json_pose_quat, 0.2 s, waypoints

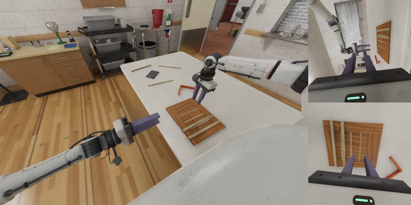R 428 -497 127, 0 0 -100, 99 -11 0, 36. L 368 -169 217, 0 -100 -1, -1 1 -100, 30. Base. Head -28 46. Camera 141 -38 591, 61 -33 -72, -47 -88 0
{"right": {"position": [0.428, -0.497, 0.127], "rotation": [0.000, 0.747, 0.665, 0.000], "gripper": 0.036}, "left": {"position": [0.368, -0.169, 0.217], "rotation": [0.003, 0.002, -0.709, 0.705], "gripper": 0.030}, "base": [0.000, 0.000, 0.000], "head": [-0.489, 0.802]}

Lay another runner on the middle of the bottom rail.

{"left": {"position": [0.368, -0.170, 0.216]}, "base": [0.060, 0.000, -0.002]}
